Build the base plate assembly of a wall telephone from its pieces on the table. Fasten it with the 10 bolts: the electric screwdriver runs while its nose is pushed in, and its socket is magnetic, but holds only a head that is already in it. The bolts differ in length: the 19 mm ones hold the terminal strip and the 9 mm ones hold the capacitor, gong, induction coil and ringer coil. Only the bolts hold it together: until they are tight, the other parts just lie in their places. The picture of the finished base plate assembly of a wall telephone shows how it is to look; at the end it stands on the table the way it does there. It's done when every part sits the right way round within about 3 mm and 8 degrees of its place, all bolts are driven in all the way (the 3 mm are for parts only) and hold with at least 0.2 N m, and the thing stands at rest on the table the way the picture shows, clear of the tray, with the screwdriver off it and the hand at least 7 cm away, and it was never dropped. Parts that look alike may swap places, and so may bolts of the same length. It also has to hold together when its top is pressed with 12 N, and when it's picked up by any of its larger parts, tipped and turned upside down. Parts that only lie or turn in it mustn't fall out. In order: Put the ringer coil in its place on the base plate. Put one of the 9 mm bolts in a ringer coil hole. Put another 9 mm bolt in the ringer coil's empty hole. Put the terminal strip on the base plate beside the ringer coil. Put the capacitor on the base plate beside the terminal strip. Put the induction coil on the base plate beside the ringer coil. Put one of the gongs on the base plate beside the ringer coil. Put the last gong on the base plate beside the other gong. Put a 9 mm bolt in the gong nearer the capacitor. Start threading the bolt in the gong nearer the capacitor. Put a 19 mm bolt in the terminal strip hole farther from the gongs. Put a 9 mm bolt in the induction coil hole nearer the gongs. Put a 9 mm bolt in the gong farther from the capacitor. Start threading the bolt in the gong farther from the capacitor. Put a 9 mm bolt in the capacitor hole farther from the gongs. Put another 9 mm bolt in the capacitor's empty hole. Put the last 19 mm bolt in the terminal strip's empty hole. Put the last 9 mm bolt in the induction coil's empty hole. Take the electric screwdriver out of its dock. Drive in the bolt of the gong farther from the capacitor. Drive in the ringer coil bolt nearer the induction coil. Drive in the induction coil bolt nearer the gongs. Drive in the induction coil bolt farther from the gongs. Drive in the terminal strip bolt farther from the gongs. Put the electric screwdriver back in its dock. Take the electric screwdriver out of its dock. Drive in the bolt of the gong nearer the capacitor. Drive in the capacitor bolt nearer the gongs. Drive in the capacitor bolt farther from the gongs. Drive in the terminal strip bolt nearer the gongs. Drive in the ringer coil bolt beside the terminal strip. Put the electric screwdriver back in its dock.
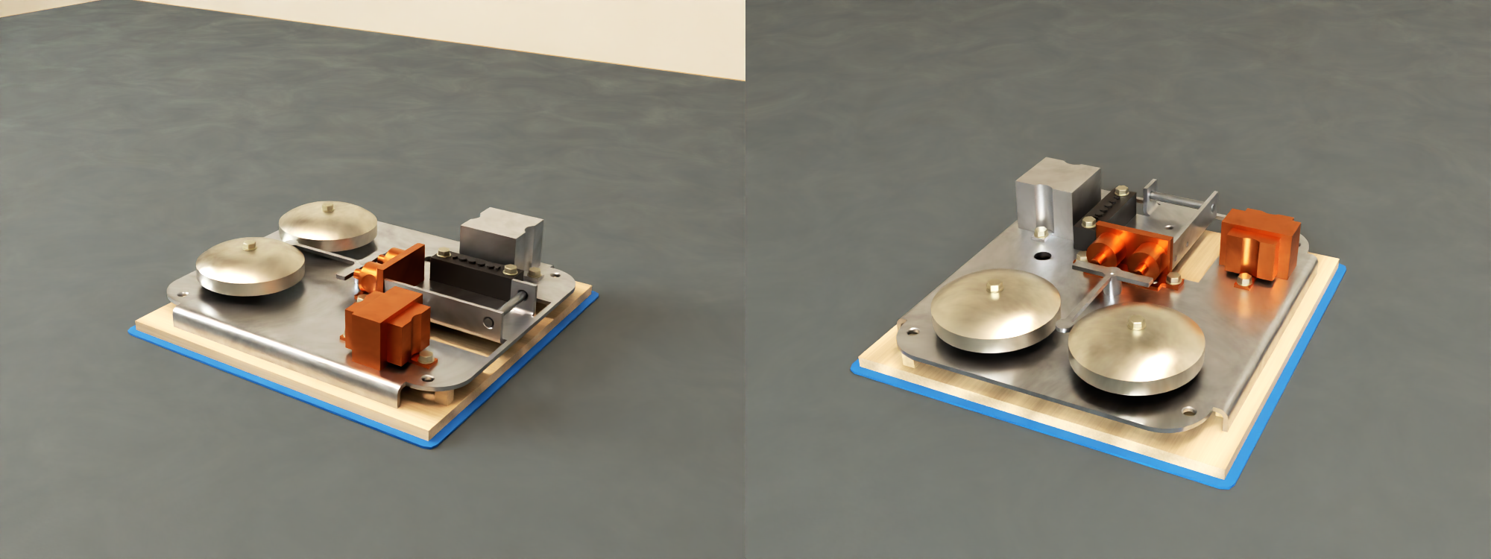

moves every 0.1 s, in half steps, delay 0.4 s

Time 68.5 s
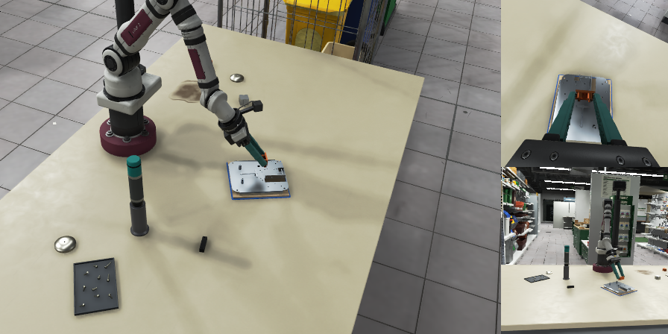C540 R527750554558581509515500401035

hold
hold
hold
hold
hold
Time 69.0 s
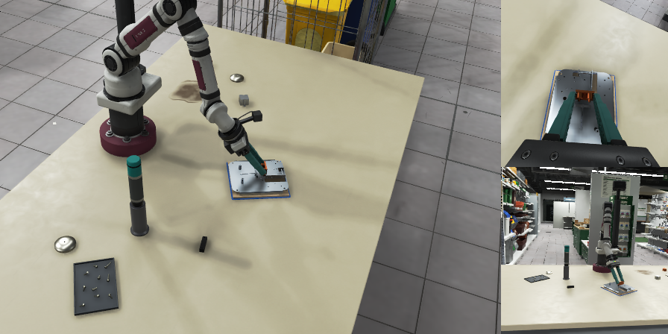C540 R527757554558581508514500401035

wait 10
R498502501
R494508501
R494512501
R496512502
R498512501
R500510500
R502508499
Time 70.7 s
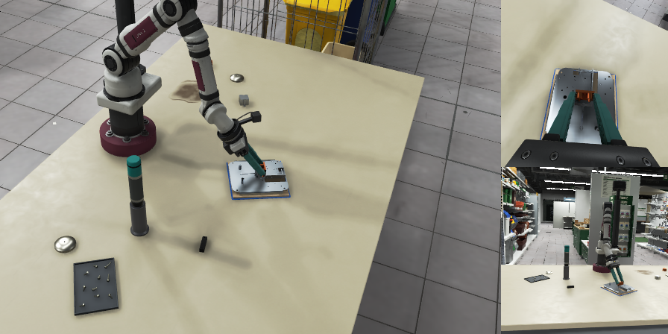C540 R526758554558581508514500401035

R502506499
R500506500
R500506500
R500506500
hold
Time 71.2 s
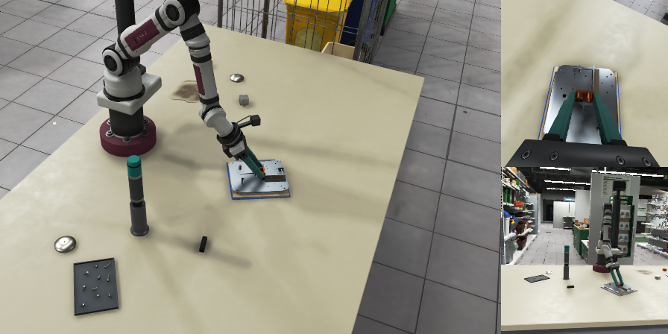C540 R526761554558581508514500401035

hold
hold
hold
hold
hold
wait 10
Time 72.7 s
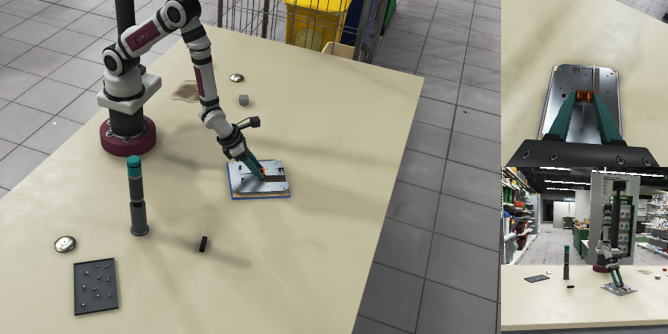C540 R526762554558581508514500401035

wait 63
R500502500500500500515
R500502500500500500507
hold
hold
hold
hold
R496494500
R488484499
R484470498
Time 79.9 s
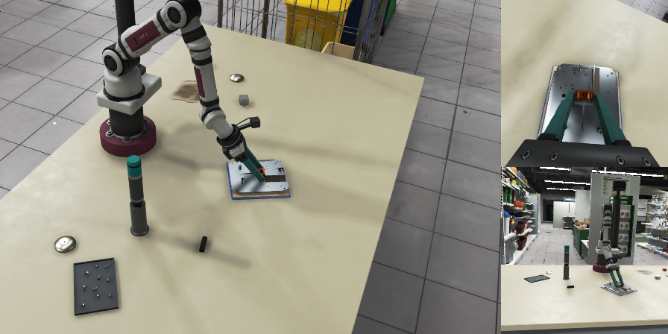C540 R526762554558581508514500401042

R480452500
R482440495501502502500
R487438475501506502500
R487446451499510503500
R478464425497514503500
R469478405495518502469
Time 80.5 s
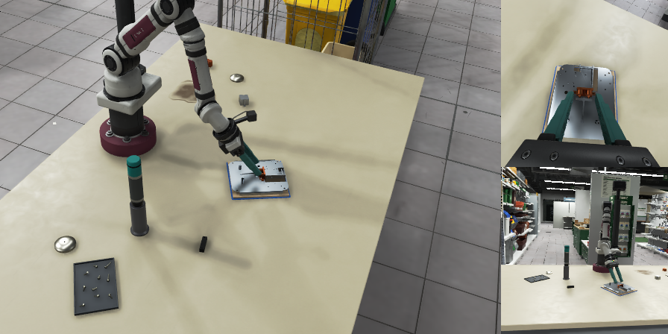C540 R523755554558581508514500401042

R463482401495520502500
R460484400495522502500
R462484394495522502500
R463486392494520501500
R463488392493518499500
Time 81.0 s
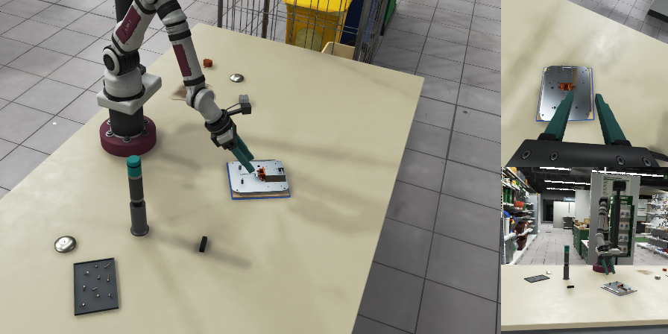C540 R517743538557582500503498400042

R464490394494518496500
R463488392495518493500
R459484393495516493500
R457484399495516493500
R453486403494516492500
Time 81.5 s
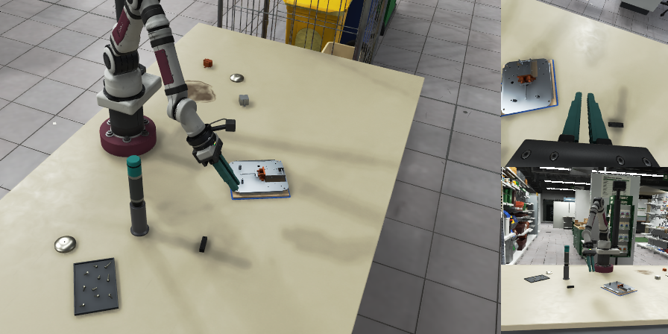C540 R507739510556582487485495401011

R446490408494514492500
R437494412496514491500
R428500416495516489500
R422504423494516487500
R418504434494518485500
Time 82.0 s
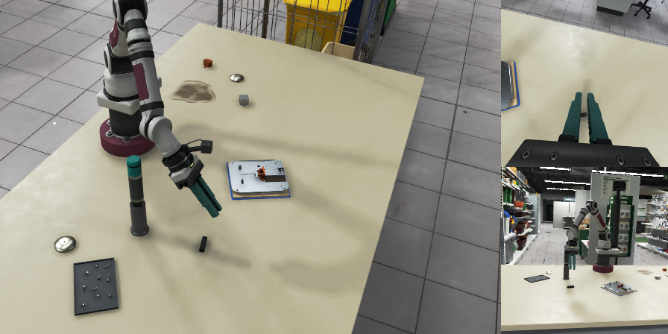C540 R495735482559577476471493405011

R412506440494518485500
R408510447493518484500
R408516451492520482500
R411524452490522483500
R413534456490522483500
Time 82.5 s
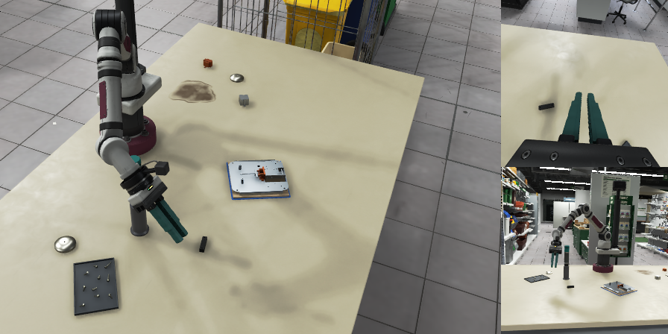C540 R476735461563569466457494410011

R415550466489522481500
R425564474491522484500
R444570483493516490500
R464568492495510493500
R483560497
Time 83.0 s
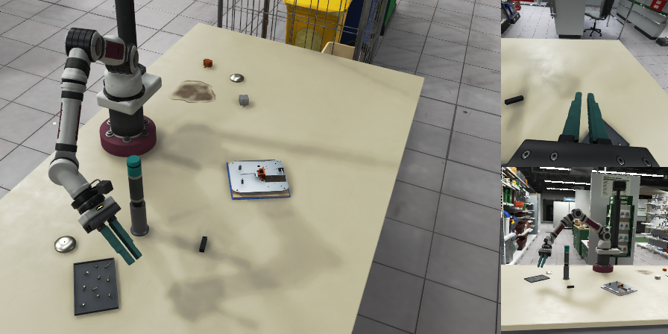C540 R451740448566555450441497419011

R496550500500504500500
R498536501
R498524501
hold
R500502500
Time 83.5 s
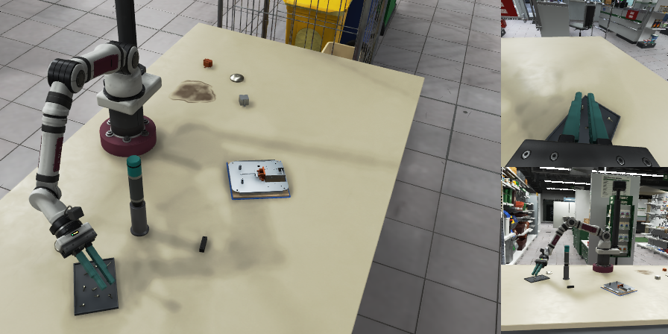C540 R438757444565546439432499427011

hold
hold
hold
hold
hold
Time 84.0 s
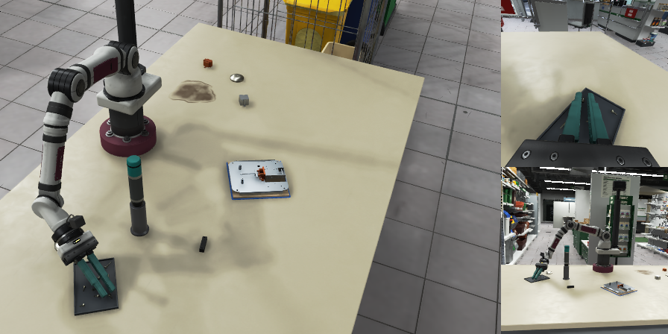C540 R438763444564546439431499427011

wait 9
R500504500
R500508500500498500500
R500510500
R500508500
R500504500
R500504500
hold
hold
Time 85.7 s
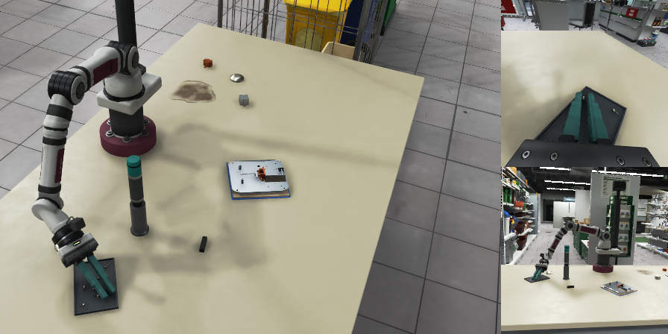C540 R438765444565546439432499427011

R500502500500500500489
hold
hold
hold
hold
hold
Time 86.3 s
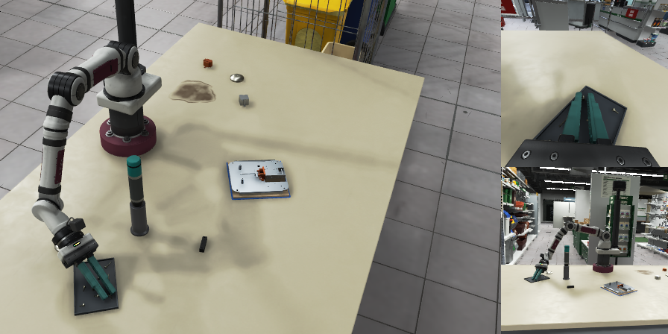C540 R438765444565546439432499427011

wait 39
R500492500
R502476499
R504454498
R504440498501498502500
R518438505499488507500
R537442514497478512500
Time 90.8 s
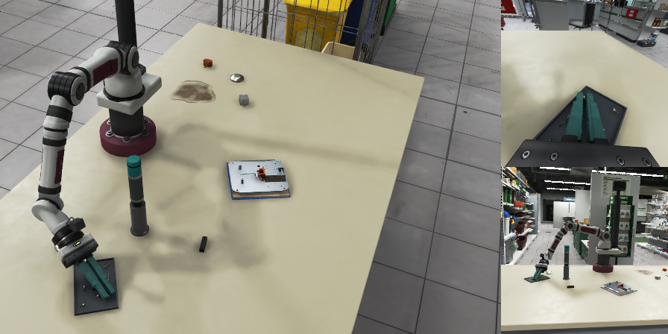C540 R438764444565546439432499427006

R546452519495472518500
R545462522494468520500
R546470525494468520500
R548474529494470522500
R550480533496470521500
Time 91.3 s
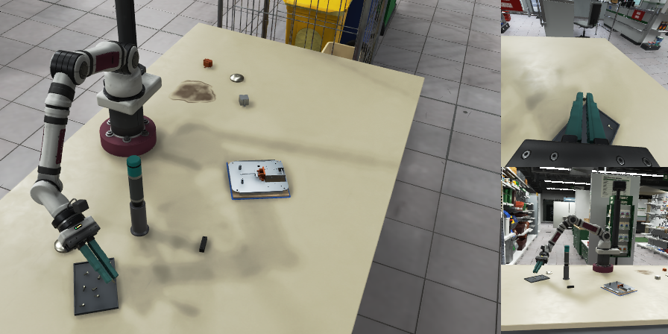C540 R441751444566548442436496423006

R553486536498468521500
R556490538498468521500
R557494545498468521500
R560498546498468521500
R562500547498468521500
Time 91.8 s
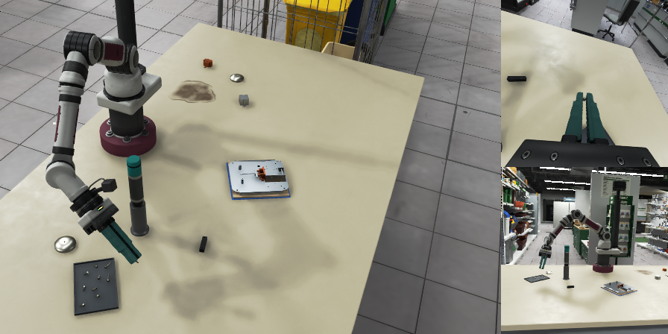C540 R455741452569560460464480409006

R563502549498470521500
R561504549498470521500
R561506554496468521500
R559506559496468521500
R555504561496468519500
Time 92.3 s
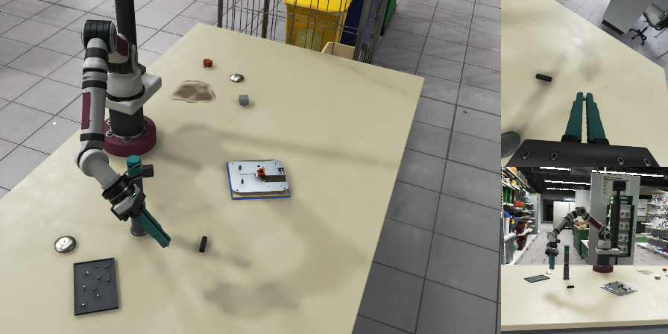C540 R471740464564573478498473404006

R554502562496468519500
R552502567496470519500
R551502571495470518500
R549502572495468518500
R547498571495468518500
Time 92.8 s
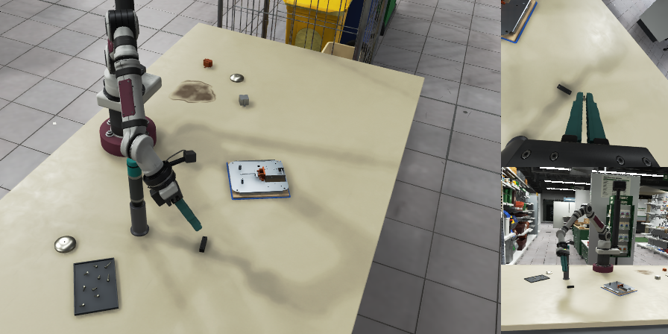C540 R487741480552585492531472409006

R546496574494468516500
R547496577492468517500
R545496583491468515500
R540494585491468515500
R536492587491468515500
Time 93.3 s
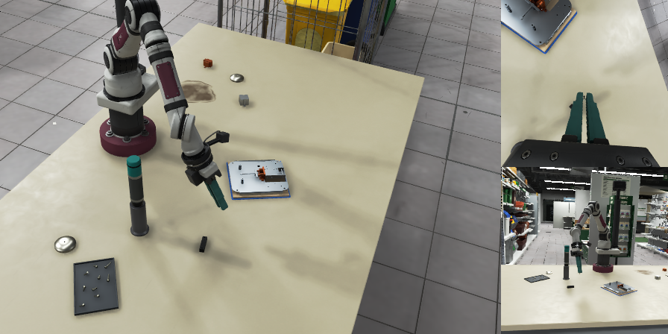C540 R501741499537593499561475424006

R535492589489468514500
R534492586489468514500
R529492581488468512500
R527496576487468510500
R524500575487468510500
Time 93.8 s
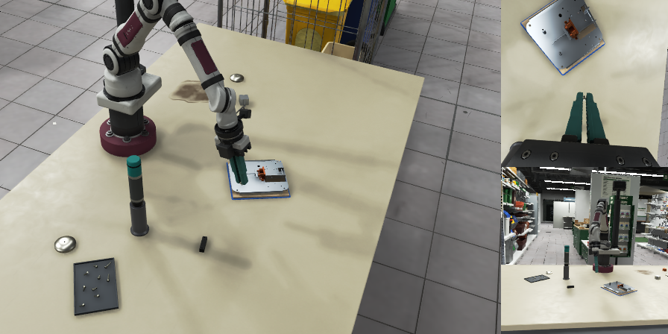C540 R512740521523597499584480449006

R522506574487468510500
R520514570485468511500
R519528564485470511500
R519538557487470510500
R515550544491474509500
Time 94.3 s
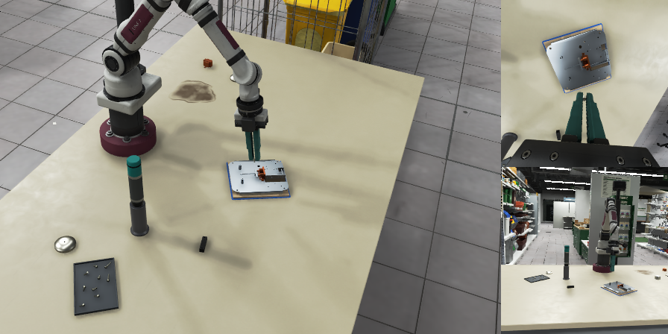C540 R520738543513599490597485479006

R510560528493482505500
R505560515496490502500
R501554506
R501542502
R500530500
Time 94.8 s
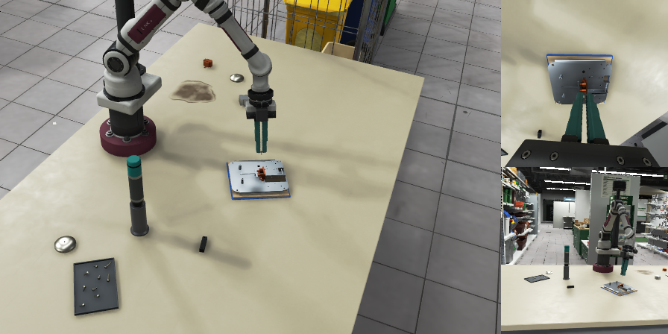C540 R525747559507598479599495509006

R500518500
hold
hold
hold
hold
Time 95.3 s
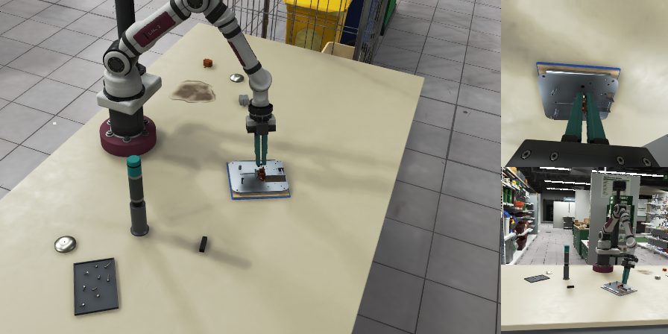C540 R526760561507597478599496513006

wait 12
R499500498
R498500495
hold
R497500499
R499502498
hold
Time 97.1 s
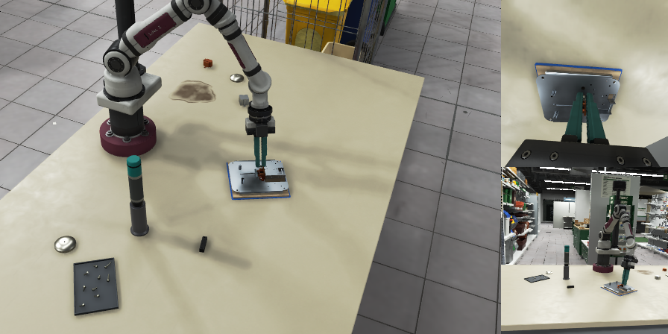C540 R526761561507597478599496513006

R502502499
R500502500
R500502500
R500502500
R500502500
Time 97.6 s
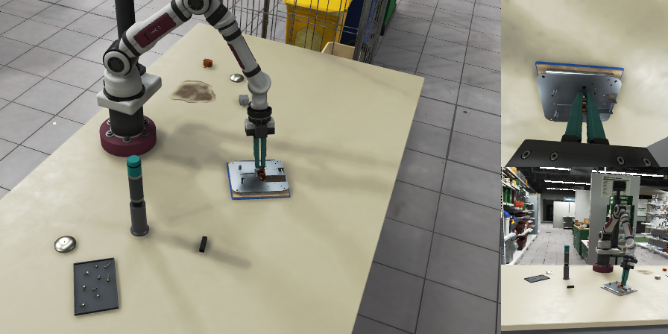C540 R526761560507597478599496513006

R500502500
R500504500
R501504502
hold
hold
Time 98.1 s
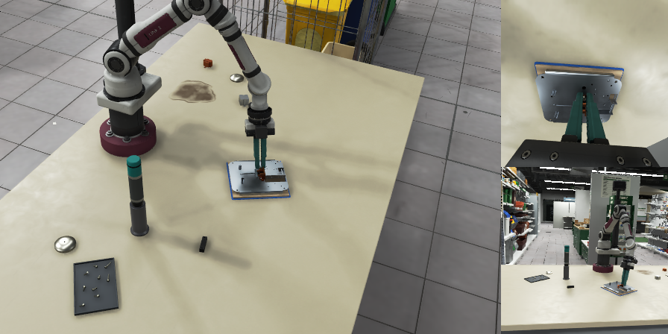C540 R526762560507597478599496513006

hold
hold
hold
hold
hold
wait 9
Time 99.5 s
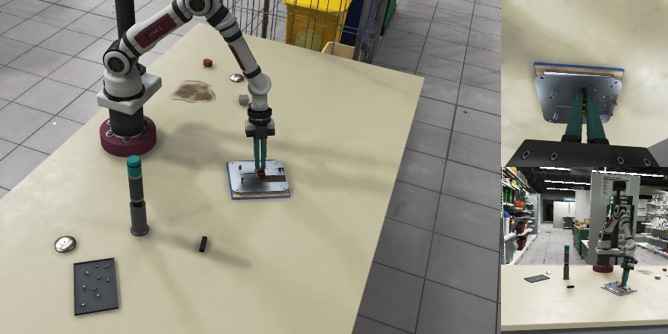C540 R526762561507597477599496513006

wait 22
R500500500500500500515
R500500500500500500505
hold
hold
R500498500
R498486505
R495468509
R498444505
R496430500502498504500
R481432487500488511500
